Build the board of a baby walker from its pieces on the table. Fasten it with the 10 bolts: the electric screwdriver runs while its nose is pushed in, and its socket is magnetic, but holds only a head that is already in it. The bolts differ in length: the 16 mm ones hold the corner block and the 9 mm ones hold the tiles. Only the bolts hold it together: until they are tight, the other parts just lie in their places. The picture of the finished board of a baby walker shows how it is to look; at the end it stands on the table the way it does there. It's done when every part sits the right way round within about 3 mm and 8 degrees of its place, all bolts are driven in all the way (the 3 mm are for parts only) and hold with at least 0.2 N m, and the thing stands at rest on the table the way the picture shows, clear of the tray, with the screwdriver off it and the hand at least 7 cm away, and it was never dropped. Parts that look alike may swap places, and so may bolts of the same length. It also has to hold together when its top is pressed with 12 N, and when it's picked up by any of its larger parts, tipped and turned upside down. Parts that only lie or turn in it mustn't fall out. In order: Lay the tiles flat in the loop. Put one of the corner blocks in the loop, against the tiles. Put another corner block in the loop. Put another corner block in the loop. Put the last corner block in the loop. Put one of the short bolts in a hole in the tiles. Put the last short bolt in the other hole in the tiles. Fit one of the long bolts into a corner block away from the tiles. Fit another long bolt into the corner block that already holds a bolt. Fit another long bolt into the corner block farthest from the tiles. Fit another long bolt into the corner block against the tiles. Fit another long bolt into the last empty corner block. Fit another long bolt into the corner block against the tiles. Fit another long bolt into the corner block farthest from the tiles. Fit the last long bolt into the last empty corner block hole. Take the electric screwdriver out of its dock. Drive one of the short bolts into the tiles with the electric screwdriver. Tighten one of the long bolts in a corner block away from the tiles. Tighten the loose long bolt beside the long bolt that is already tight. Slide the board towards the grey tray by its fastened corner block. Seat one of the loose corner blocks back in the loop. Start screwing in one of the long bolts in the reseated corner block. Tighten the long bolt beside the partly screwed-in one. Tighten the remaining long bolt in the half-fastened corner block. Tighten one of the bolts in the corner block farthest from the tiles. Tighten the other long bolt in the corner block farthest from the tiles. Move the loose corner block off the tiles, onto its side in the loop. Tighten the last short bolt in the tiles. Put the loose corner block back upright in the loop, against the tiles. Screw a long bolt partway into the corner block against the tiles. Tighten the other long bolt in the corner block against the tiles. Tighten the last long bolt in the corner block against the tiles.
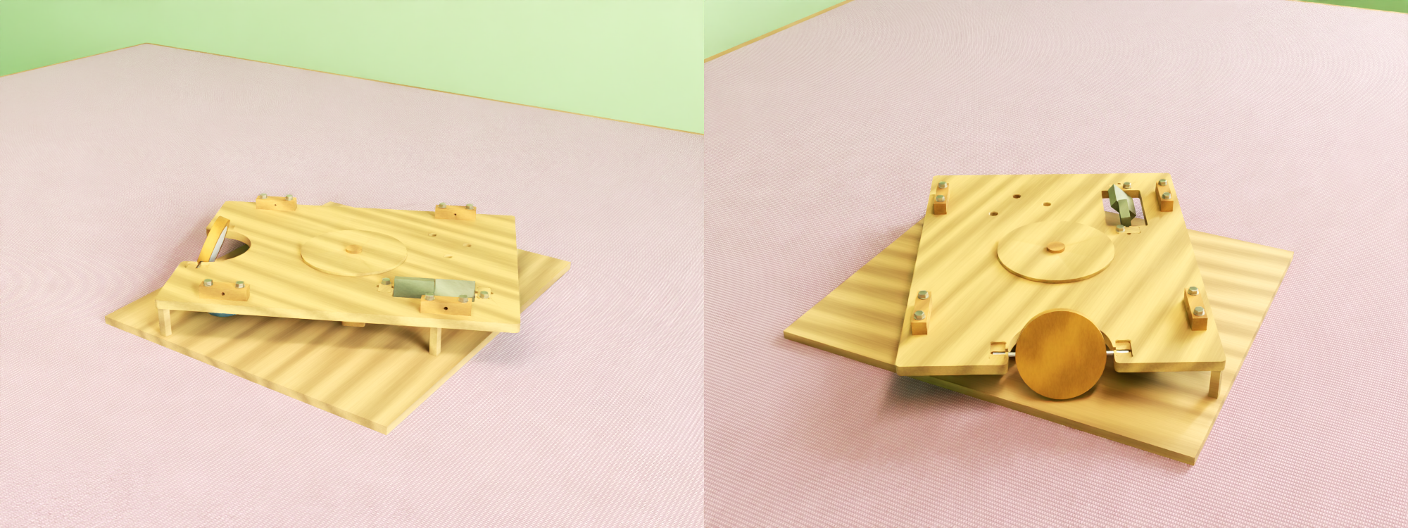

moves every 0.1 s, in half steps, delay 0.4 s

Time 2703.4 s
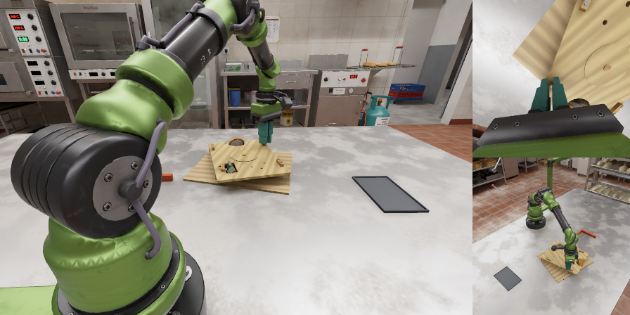C526 R518571417500600500431500428011e493487348

R500498506499420499500
R499500504499420499500
R499500504500430500500
R500500503500446500500
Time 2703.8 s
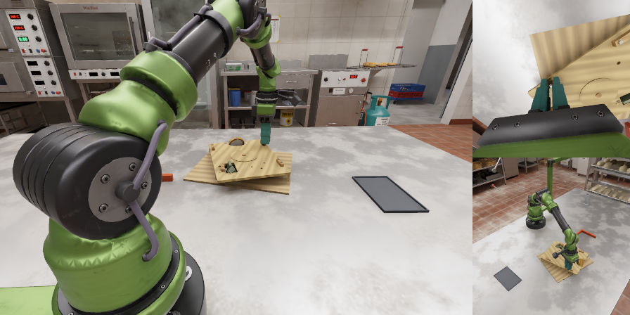C526 R519570418500600500483500402011e496488347

R500500503500464500500
hold
hold
hold
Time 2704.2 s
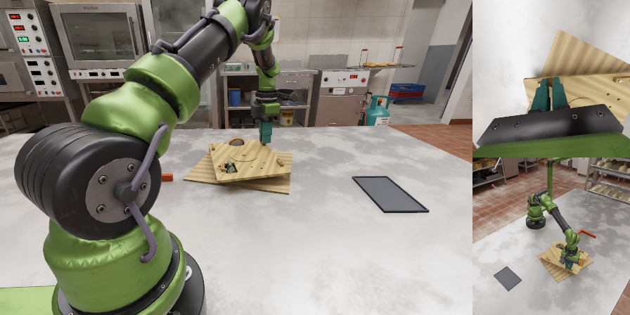C526 R518570419501600500531500405011e498489347

hold
hold
hold
hold
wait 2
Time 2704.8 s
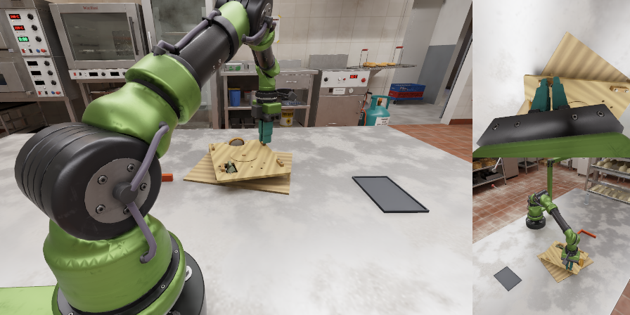C526 R518570419501600500546500411011e498490347

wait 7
R501500499
R503500500500500500497
R503500500500500500508
hold
hold
hold
hold
hold
R500500500500500500497
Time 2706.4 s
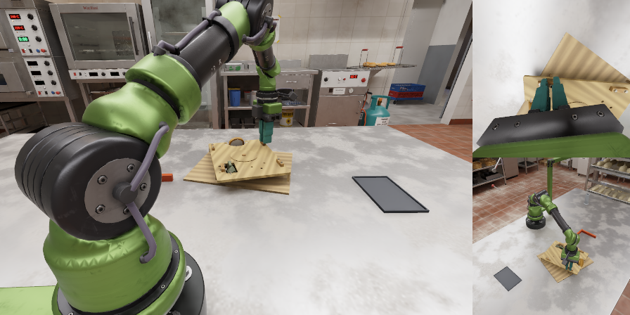C526 R519570419501600500546500411011e498490347

hold
hold
R500500500500500500508
R500500500500500500497
R500500500500504500500
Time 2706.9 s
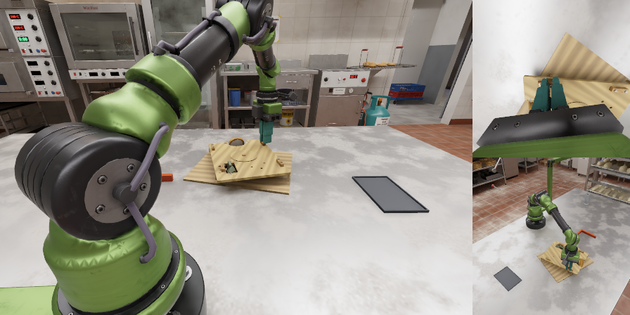C526 R519570419501600500546500411009e498490347

R501502499500520500497
R500502497500538500500
R500502497500558500500
R501502496500572500500
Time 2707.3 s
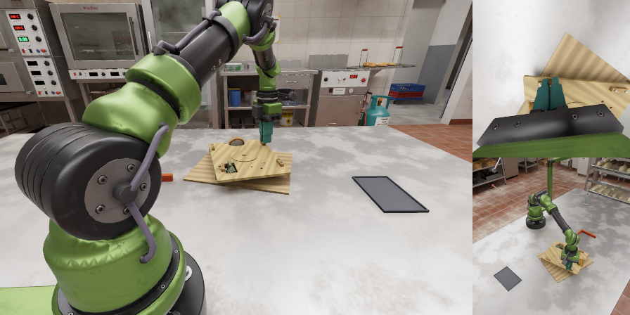C526 R519570419501600500545500411007e498490347

R501502496500578500508
R500504497500580500500e496498502
R500504497500580500500
R500504497500580500500
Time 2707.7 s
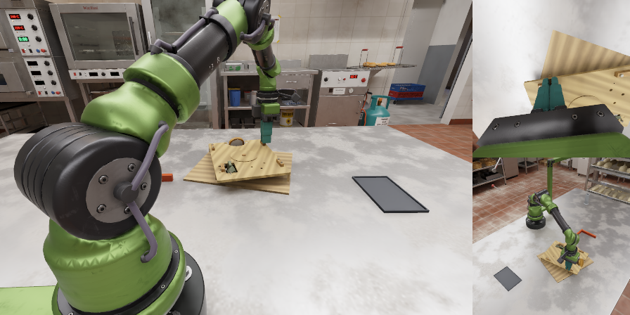C526 R519570418501600500514500401005e497489347

R497504497500580500500
R497504497500580500500
R497502497500580500500
R497502497500580500500
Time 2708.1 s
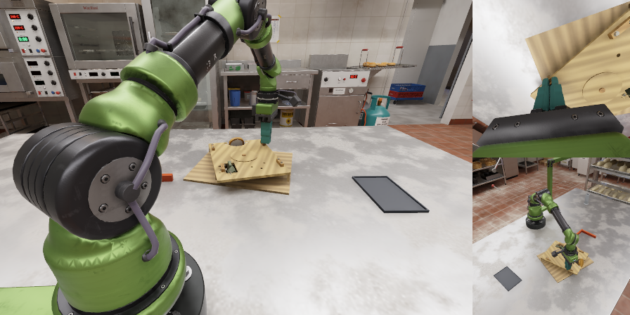C526 R519570418500600500457500410005e496488347

R496502499501580499500
R496502499500580500500
R497502500500580500500
R497502500500580500500
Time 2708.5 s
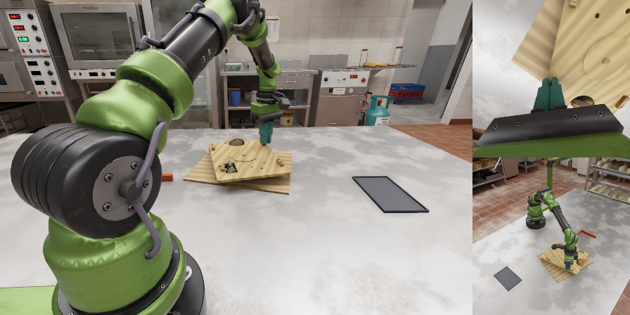C526 R518570417500600500414500449005e493487348

R497502500500580500500
R497502503500580500500
R497502503501580499500
R497502503501580499500
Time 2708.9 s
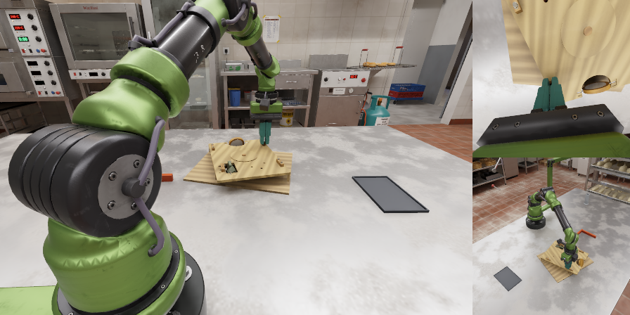C526 R517570417500600500400500506005e490486349

R497502503501580499500
R499502504500580500500
R499500504500580500500
R499500504500580500500
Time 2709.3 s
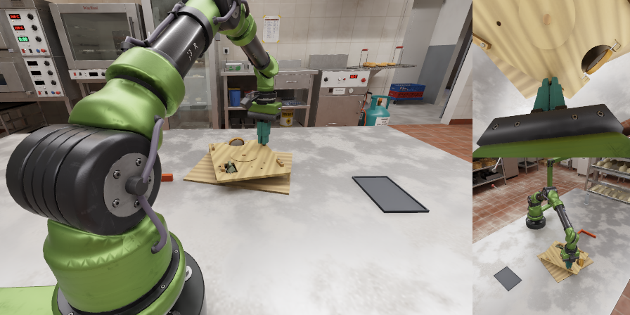C526 R517570417500600500420500561005e486486351

R499500504501580499500
R500502503501574499500
R500502503500560500500
R500502503500542500515
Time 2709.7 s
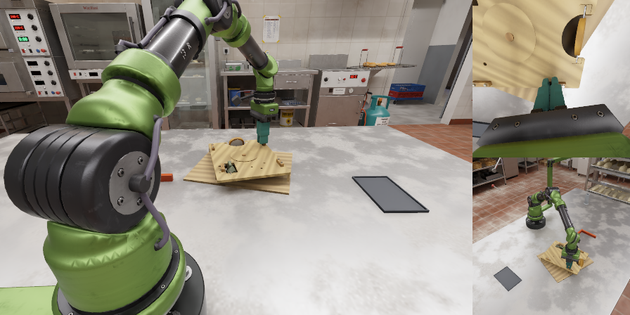C526 R516570418500600500468500595005e483487352

R499502501500522500506
R500502500
hold
R501500501500494500497
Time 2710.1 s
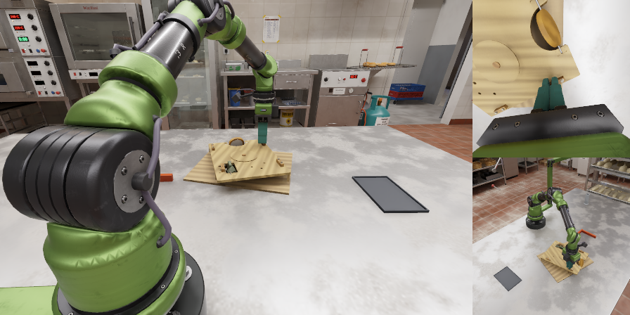C526 R516570418500600500517500599005e480488354

R500500500500480500500
R500500497500462500500
R500500494500440500500
R500500497500426500500
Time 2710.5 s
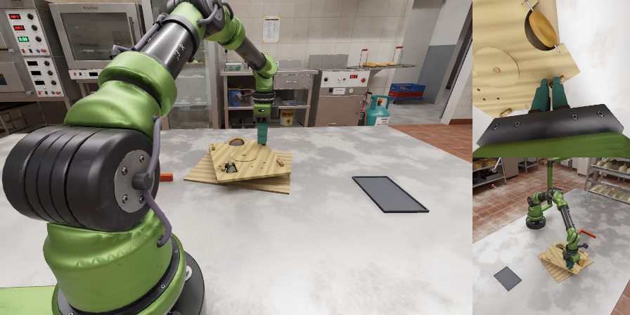C526 R516571418501600500522500598011e479488354

R500498497500420500500
R501498496500420500500
R501500496500420500500
R503500497500420500500
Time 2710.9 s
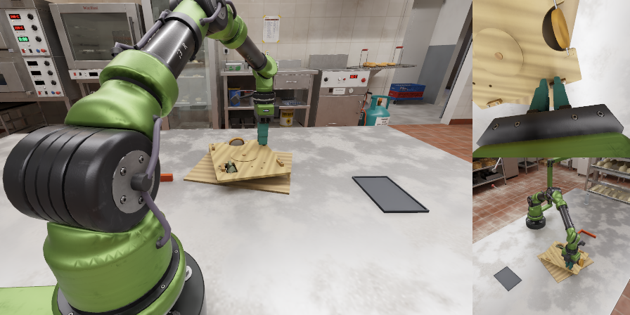C526 R516571418501600500488500599014e480488353

R503498497500420500503
R503498497500420500500
R504498498499420499500
R504500498499420499500
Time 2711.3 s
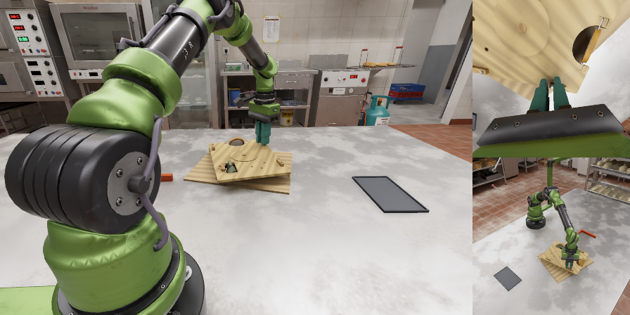C526 R516571417500600500435500576014e484486351

R504500498499420501503
R503502500499420501497
R503502500500420500500
R503502500500420500500
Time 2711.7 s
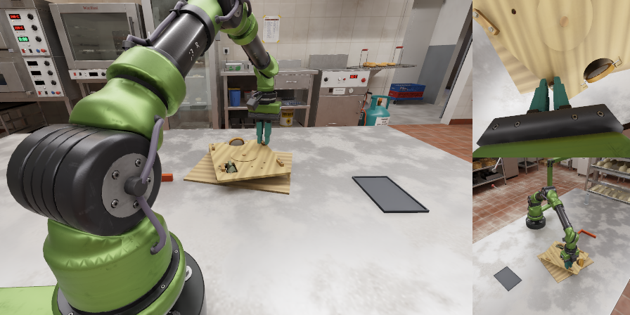C526 R517570417501600500404501527017e487485350

R504500501500420500500
R504500504500422500500
R504500504500420500500
R503500503500420500500
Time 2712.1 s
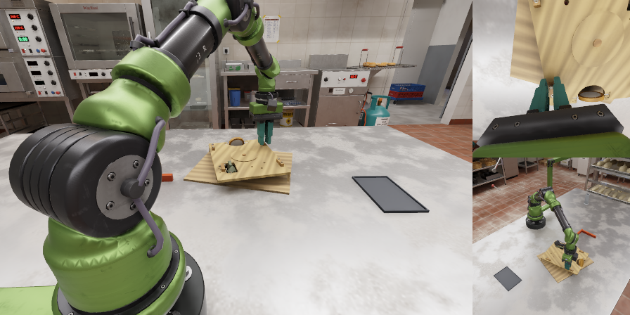C526 R518571416500600500405500469014e491486349

R502500504500420500503
R500500506500420500500
R502498504499420499500
R502498504500420500497
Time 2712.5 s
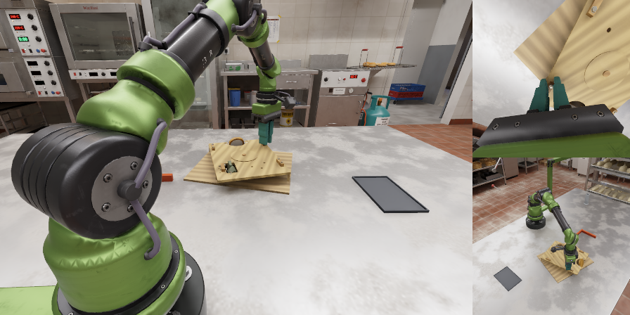C526 R518571417500600500439500421014e494487348

R502500504500420500500
R502502504500426500500
R499500504500440500500
R500500503500458500497
